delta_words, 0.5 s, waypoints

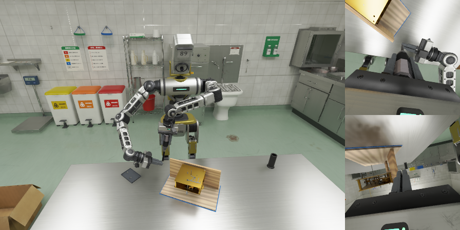R -79 793 910, 91 40 9, -10 0 99, 3. L -44 632 906, -15 99 -3, -98 -15 -10, 33. Base. Camera 1650, 0 44 90, 100 0 0

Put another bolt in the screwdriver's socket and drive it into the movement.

R up 1 open 3 L left 2 down 6 away 5 close 10 B500500500
